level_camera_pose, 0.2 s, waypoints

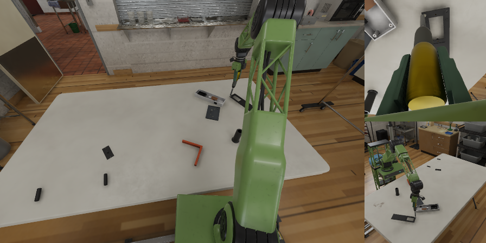R 414 566 940, 9 99 -10, 76 0 65, 34. Base. Head 2 48. Camera 746, 0 74 67, 100 0 0
R603641485509599490576500565034 B500500500 E500500

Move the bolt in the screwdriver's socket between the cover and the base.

R604643485509599490576500565000
